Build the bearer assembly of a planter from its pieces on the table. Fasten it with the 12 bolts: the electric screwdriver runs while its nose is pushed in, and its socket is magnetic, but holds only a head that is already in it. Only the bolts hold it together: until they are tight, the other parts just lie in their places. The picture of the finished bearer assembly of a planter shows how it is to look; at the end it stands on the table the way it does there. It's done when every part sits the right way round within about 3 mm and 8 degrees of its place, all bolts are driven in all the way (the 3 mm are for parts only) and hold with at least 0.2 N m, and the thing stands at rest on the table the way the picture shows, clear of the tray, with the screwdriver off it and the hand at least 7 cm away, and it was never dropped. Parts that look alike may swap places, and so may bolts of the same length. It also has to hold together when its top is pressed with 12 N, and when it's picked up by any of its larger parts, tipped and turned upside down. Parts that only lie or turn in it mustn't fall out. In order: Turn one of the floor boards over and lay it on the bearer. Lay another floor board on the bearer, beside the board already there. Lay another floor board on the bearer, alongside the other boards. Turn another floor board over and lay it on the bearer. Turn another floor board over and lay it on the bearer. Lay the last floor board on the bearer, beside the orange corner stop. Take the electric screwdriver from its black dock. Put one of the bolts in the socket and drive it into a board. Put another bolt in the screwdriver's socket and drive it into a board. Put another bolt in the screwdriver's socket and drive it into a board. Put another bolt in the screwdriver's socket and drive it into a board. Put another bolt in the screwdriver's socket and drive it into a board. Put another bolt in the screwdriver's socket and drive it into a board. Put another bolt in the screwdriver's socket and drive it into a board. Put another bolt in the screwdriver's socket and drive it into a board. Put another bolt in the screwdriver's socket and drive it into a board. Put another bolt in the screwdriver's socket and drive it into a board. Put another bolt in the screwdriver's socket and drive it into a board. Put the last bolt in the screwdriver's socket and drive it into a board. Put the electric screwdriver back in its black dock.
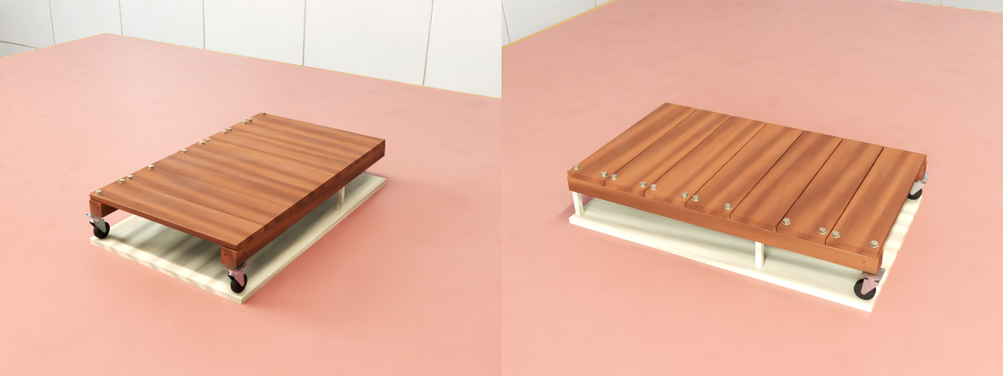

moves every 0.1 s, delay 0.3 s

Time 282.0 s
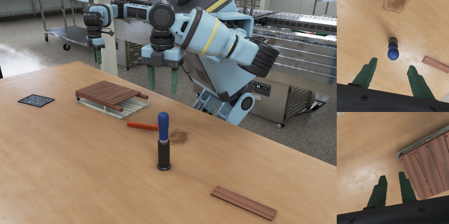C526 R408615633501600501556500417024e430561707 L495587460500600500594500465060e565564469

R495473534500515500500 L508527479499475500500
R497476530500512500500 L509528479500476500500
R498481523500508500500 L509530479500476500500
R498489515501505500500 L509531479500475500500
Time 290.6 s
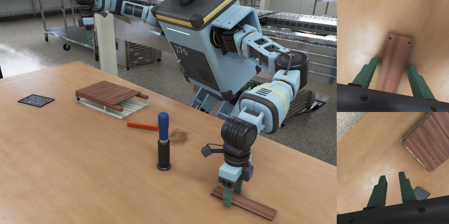C526 R400593636500600501533501406024e427557706 L544654421501600500558500582060e593576475

L500500500500500500500
L500500500500500500500
hold
hold
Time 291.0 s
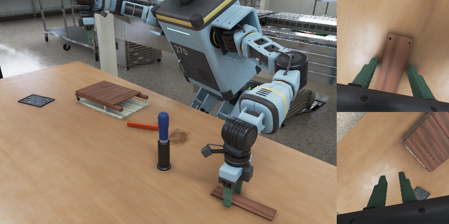C526 R400593637500600501533501406024e427557706 L544654421501600500558500582060e593576475

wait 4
L500498500
L499497500500500500492
hold
hold
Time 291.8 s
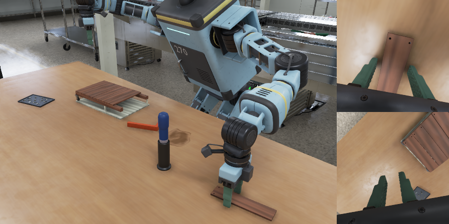C526 R400593636500600501533501406024e427557706 L544654421501600500558500582060e593576475

hold
L500500500500500500482
hold
hold
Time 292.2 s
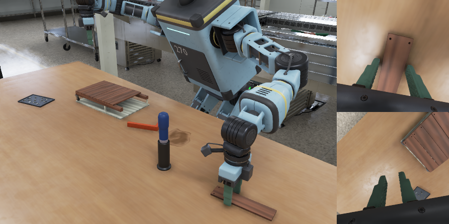C526 R400593636500600501533501406024e427557706 L544654421501600500558500582052e593576475

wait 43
L501498500
L501491500
L501480500
L501466500500502500500
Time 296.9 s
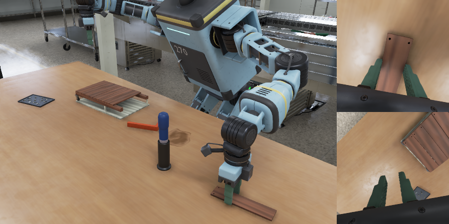C526 R400593636500600501533501406024e427557706 L544654421501600500558500582042e593576475

L500455500501504500500
L499450500501506500500
L499450500500507500500
L499451500500508500500
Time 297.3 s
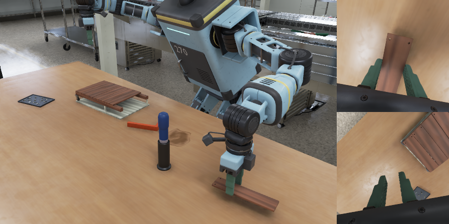C526 R400593636500600501533501406024e427557706 L545642420500600500559500581042e596573476

L499451499500508499500
L499451500500508499500
L497452504500509500500
L494456513500510500500
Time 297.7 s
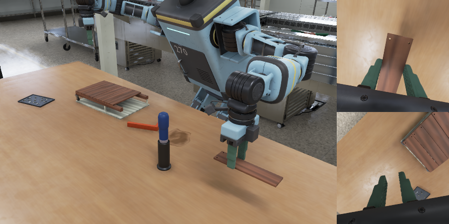C526 R400593636500600501533501406024e427557706 L544620420500600500568500573042e597569476

L490462522501510500500
L484474532501509500500
L479486540500510499500
L476495544500510499500
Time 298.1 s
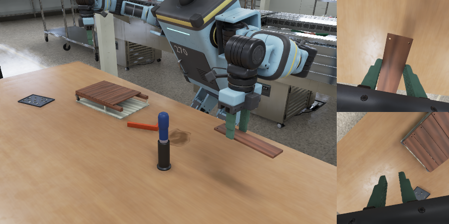C526 R400593636500600501533501406024e427557706 L542600424500600500577500563042e595567476

L473500546501510500500
L473502545501511501500e498498499
L475503545501511501500
L476503546501511500500
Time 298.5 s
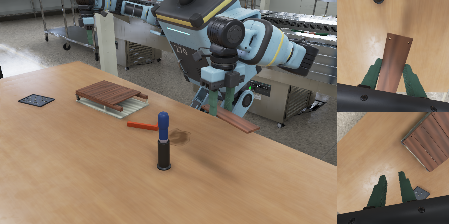C526 R400593636500600501533501406024e427557706 L533594442501600499586499551042e596566476

L477503546501511500500
L477502546501511500500
L477501545501511500500e481500494
Re500502500 L476500545501512500500
